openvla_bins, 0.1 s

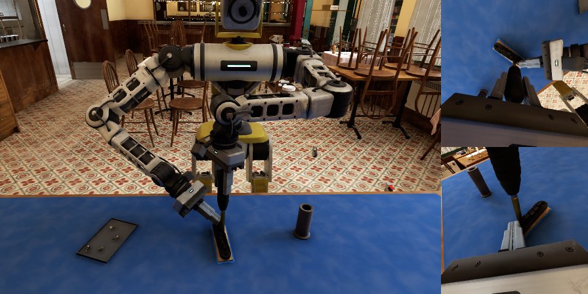R -13 211 807, 77 61 -17, -47 38 -79, 0. L 6 102 725, -2 90 44, -54 -38 75, 31. Base. Camera 588, 2 -90 -44

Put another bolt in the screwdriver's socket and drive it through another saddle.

128 128 128 128 128 128 11 128 127 128 128 128 128 0 128 128 128
